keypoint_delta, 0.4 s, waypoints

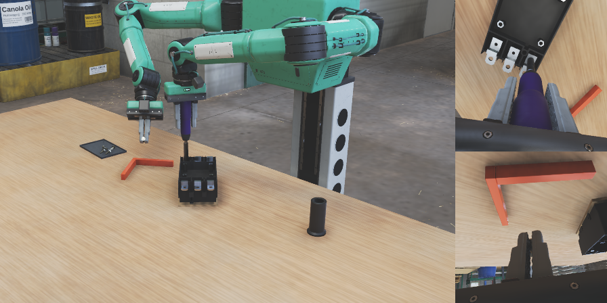R -252 625 1683, 2 73 -68, 100 1 4, 4. L -114 536 1575, 0 100 0, -96 0 -29, 34. Camera 1479, 0 37 93, 100 -1 0

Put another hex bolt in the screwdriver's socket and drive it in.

R500500500504500500495500499 L501507500531500508466500488
